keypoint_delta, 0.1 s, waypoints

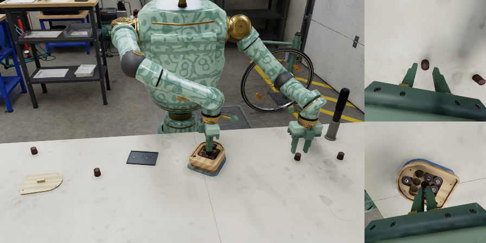R 105 689 919, 0 100 0, 11 0 -99, 7. L 457 704 924, 0 100 0, 99 0 11, 38. Camera 756, 0 53 85, 100 0 0

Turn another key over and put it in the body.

R500509500501500496500500505 L500514500499500500499500500
